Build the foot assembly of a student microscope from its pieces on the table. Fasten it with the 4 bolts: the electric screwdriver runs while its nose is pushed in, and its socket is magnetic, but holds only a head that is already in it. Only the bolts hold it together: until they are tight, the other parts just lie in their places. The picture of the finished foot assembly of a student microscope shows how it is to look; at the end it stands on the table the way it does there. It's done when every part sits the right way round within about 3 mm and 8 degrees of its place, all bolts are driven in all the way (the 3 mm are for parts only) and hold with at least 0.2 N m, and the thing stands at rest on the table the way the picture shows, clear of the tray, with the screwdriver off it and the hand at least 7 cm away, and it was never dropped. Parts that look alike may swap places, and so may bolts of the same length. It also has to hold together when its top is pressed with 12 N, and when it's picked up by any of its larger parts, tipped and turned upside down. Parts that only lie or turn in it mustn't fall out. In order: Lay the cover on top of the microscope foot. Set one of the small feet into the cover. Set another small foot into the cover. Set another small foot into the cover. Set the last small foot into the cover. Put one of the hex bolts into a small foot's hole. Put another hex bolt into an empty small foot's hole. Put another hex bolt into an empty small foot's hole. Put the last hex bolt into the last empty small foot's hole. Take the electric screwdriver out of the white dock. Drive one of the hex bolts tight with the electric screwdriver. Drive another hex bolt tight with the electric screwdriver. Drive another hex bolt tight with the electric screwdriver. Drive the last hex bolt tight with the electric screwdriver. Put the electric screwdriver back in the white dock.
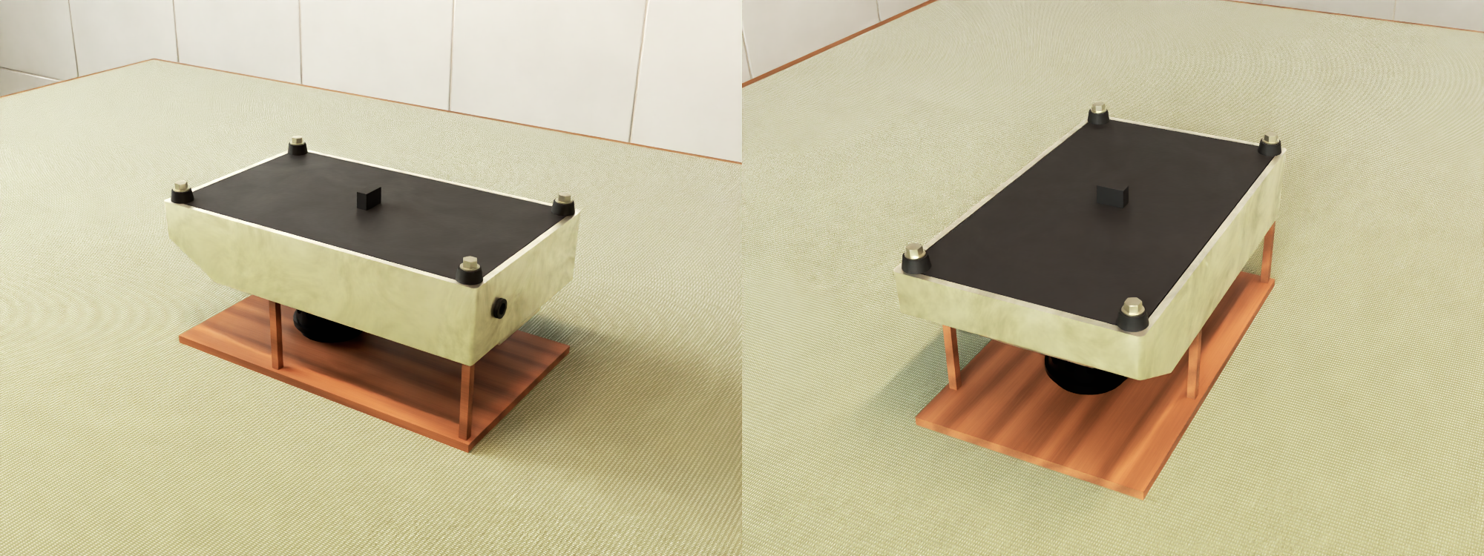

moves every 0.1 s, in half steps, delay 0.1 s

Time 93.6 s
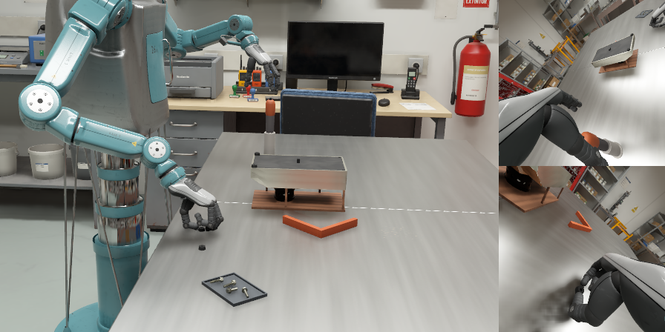C516 R472649613505600499594495466007t518530606i518561608m506543574e380574613 L510585789500600500424500565096t515512623i521394624m504394625e433555840

Rt499503500i500495500
Rt499504500i500495500
Rt500499500i500499500
Rt501501499i501498498m500500499
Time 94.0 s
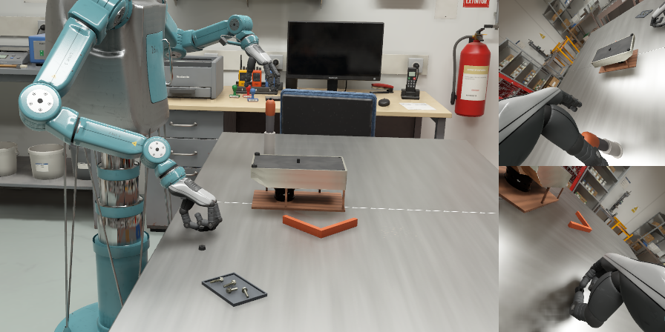C516 R472648613505600499594495466004t517532607i518558609m506543574e380574613 L510585789500600500424500565096t515512623i521394624m504394625e433555840

Rt501504497i501496496m500500497
Rt501505497i501495496
Ri501495497m500500497
Rt500505497i501493497m500500497
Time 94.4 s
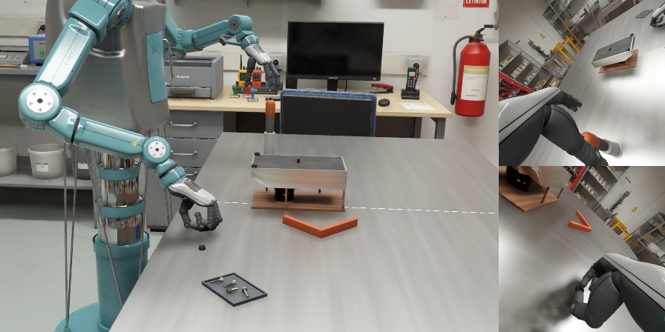C516 R472649613505600499594495466004t518533606i518558608m506544571e380574613 L510585789500600500424500565096t515512623i521394624m504394625e433555840

Rm500500497
Rm500500497
Rm500500497
Rm500500497
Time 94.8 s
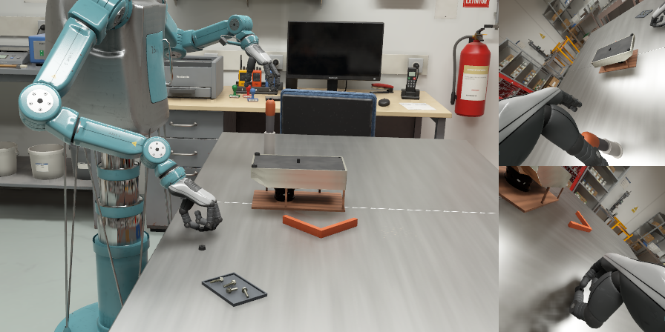C516 R472649613505600499594495466003t518533606i518558608m506544568e380574613 L510585789500600500424500565096t515512623i521394624m504394625e433555840

Rm500500497
Rm500500497
Rm500501498
Rm500501498
hold
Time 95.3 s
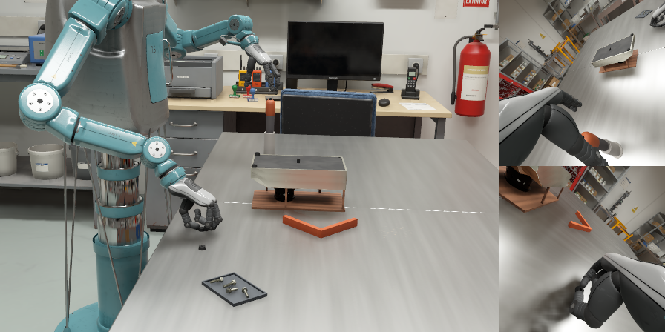C516 R472649613505600499594495466004t518533606i518558608m506544563e380574613 L510585789500600500424500565096t515512623i521394624m504394625e433555840

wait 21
Rt499505498
hold
hold
Rt500505497
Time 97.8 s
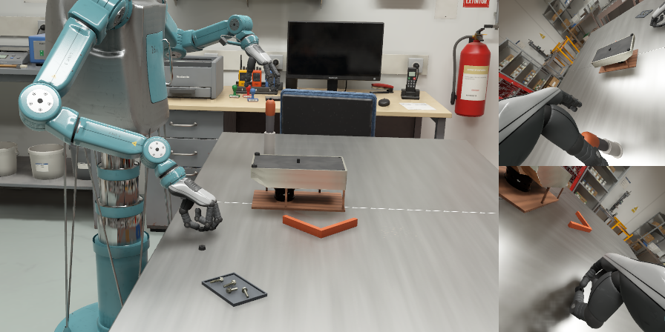C516 R472648613505600499594495466004t518533607i518558608m506545563e380574613 L510585789500600500424500565096t515512623i521394624m504394625e433555840

hold
hold
R503488500
R510462503
R528444511500496500500
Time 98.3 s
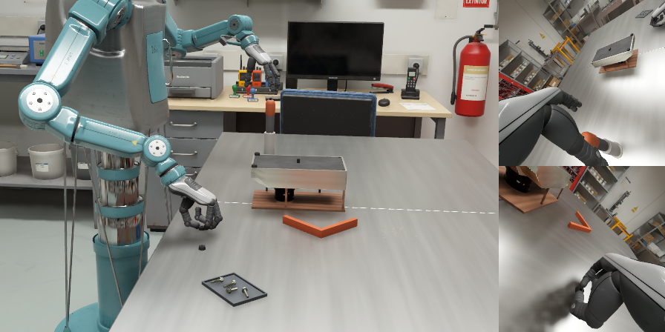C516 R473647613505600499594495465004t518533607i518558608m506545563e380574613 L510585789500600500424500565096t515512623i521394624m504394625e433555840

R558446526500494500500
R582454535500494500500
R593462542501492502500
R593464542500492500500
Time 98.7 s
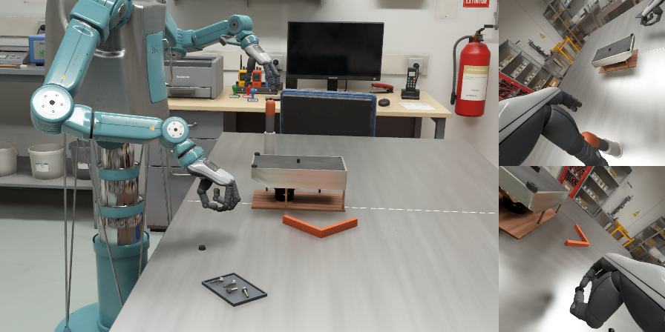C516 R485636618505600499595495469004t518533607i518558608m506545563e388575610 L510585789500600500424500565096t515512623i521394624m504394625e433555840

R592462541500492500500
R590462539500492500500
R590464542500492500500
R590466542500492500500
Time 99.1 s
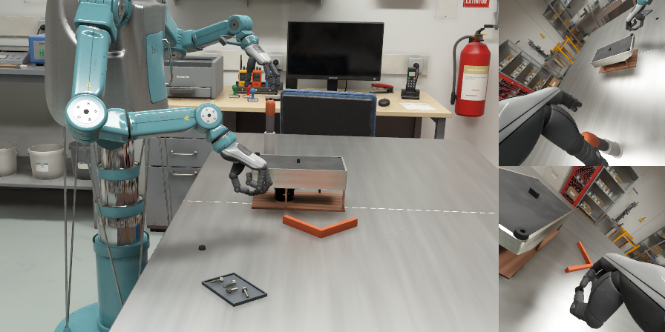C516 R504629627504600499597496475004t518533607i518558608m506545563e406580613 L510585789500600500424500565096t515512623i521394624m504394625e433555840

R592464541502492499500
R593462540502492499500
R592464541500492500500
R590466545500492500500
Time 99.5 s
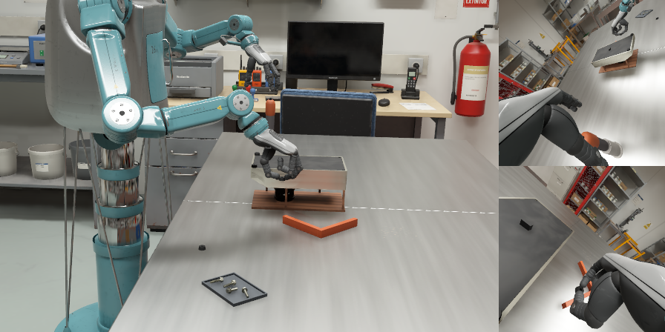C516 R524621635504600499598496480004t518533607i518558608m506545563e426582618 L510585789500600500424500565096t515512623i521394624m504394625e433555840

R591464544499492498500
R592462541500492497500
R593464540502492499500
R592470541500492500500
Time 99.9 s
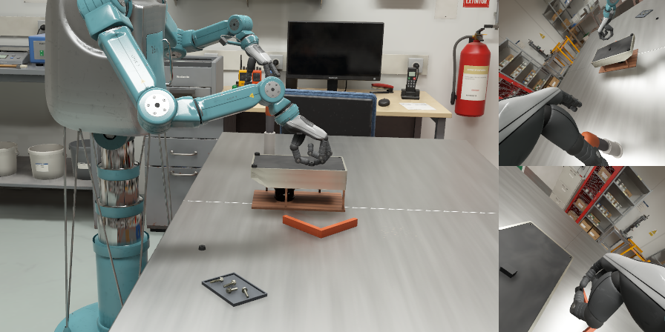C516 R543614644504600500599496486004t518533607i518558608m506545563e445578627 L510585789500600500424500565096t515512623i521394624m504394625e433555840

R592478541499494498500
R578496536499494498500
R551522524
R526534511
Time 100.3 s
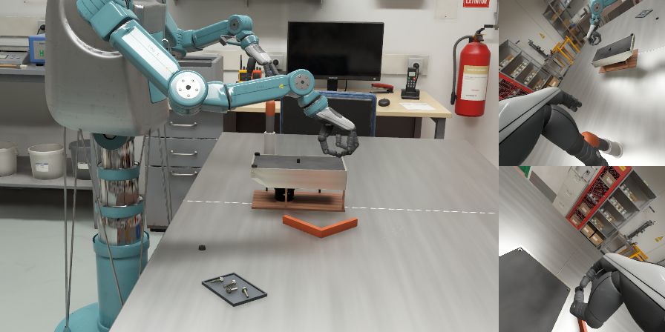C516 R560611652504600499599496491004t518533607i518558608m506545563e462568637 L510585790500600500424500565096t515512623i521394624m504394625e433555840

R507524502
hold
hold
hold
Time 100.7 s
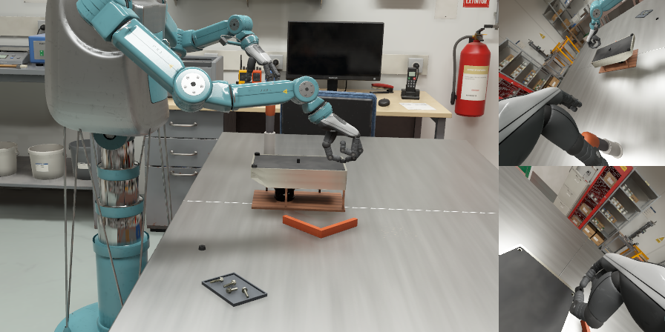C516 R562615653504600499599496491004t518533607i518558608m506545563e465567640 L510585789500600500424500565096t515512623i521394624m504394625e433555840

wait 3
R502504499
R502516499
R502524499502498499500
R502526499
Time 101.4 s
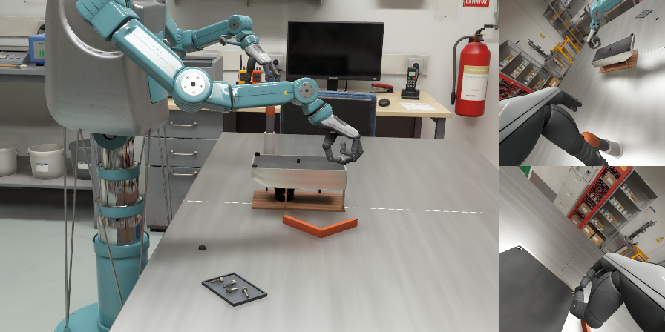C516 R562616652504600499599496491004t518533607i518558608m506545563e465567641 L510585789500600500424500565096t515512623i521394624m504394625e433555840

R502522499
hold
Rt500503498i501495498
Rt500501499i500498499
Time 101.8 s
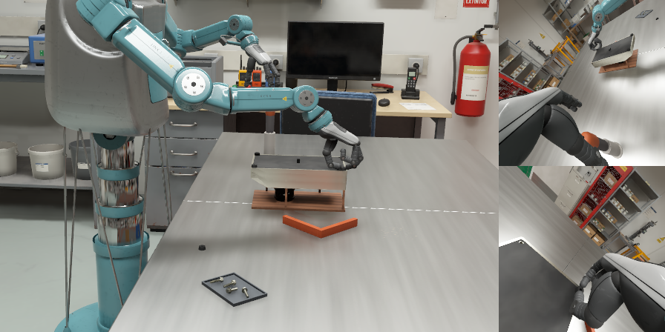C516 R562620652505600500599495491004t518533607i518558608m506545563e465567641 L510585789500600500424500565096t515512623i521394624m504394625e433555840

Rt500499500i500501500
Rt500498500i500502500
Rt500497501i500503500
Rt500497501i500503500
Rt500493501i499507500m500499502
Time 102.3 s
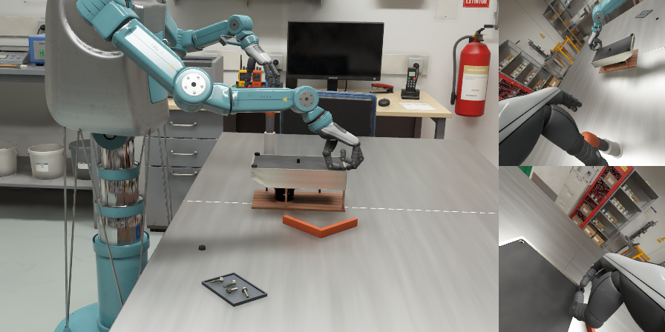C516 R563621652505600500600495491006t518531606i518560608m506545563e465567641 L510585789500600500424500565096t515512623i521394624m504394625e433555840

Rt499491500i499507500m500499506
Rt499491500m500498507
Rt499493500m500499507
Rm500500506
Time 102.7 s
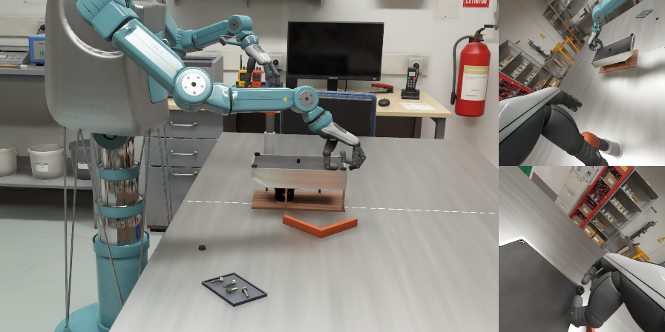C516 R562621652505600500600495491017t517524606i517567608m506543567e465567641 L510585789500600500424500565096t515512623i521394624m504394625e433555840

Rt500498500
Rt500500499m500501503
R500502500t500501499
Rt500502499
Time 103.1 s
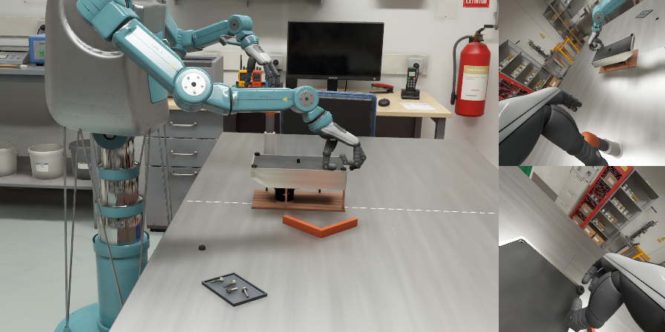C516 R562621652505600500600495491020t517521606i517568608m506543574e465567641 L510585789500600500424500565096t515512623i521394624m504394625e433555840

Rt500502500
Rt500502500
Rt500502500
Rt500502501
hold
hold
Rt501500501
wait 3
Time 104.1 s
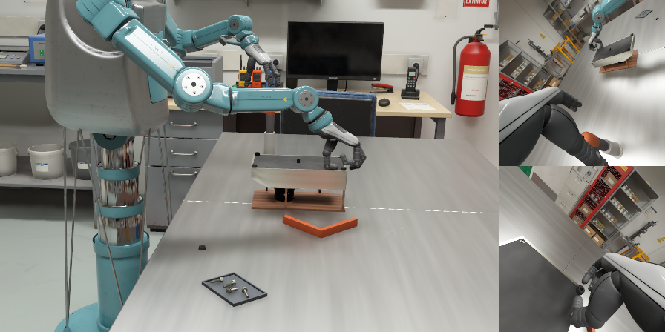C516 R562621652505600500600495491017t517524606i517568608m506544574e465567641 L510585789500600500424500565096t515512623i521394624m504394625e433555840

hold
hold
hold
hold
Rt501499500
hold
hold
hold
hold
hold
hold
Rt500499501
hold
hold
Rt500500501
hold
hold
hold
hold
hold
hold
hold
hold
Rt500499500
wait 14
Rt501499501
hold
hold
hold
hold
Rt500499501
hold
R498500501
R495482496500502500500
R486458488500506500500t500500501
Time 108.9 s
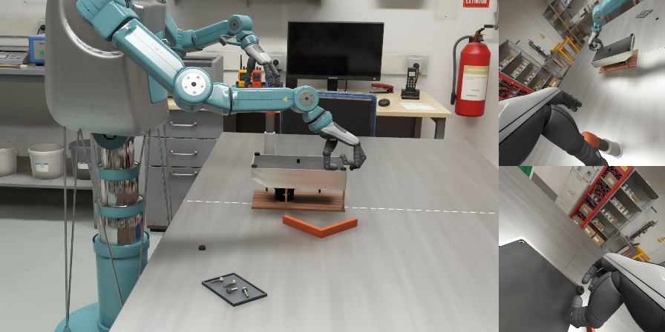C516 R562620652505600500600495491017t517524607i517568608m506544574e465567641 L510585789500600500424500565096t515512623i521394624m504394625e433555840

R463462471500516500500t500501500e467522460
R435488451500528500500t500502499
R417510438500534500500
R412516434500536500500
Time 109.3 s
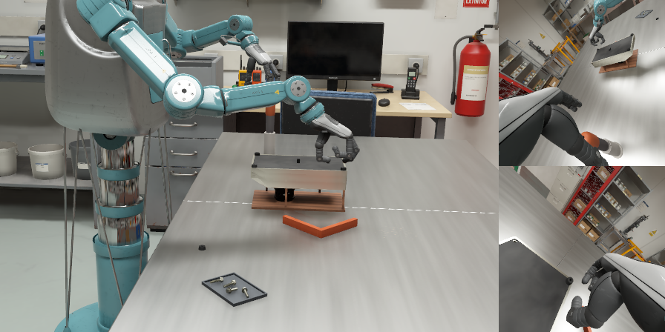C516 R555615647505600499598495481017t517524607i517568608m506544574e458572634 L510585790500600500424500565096t515512623i521394624m504394625e433555840

R412516434500536500500
R412518434500536503500
R412518434500536503500
R415518434500536500500
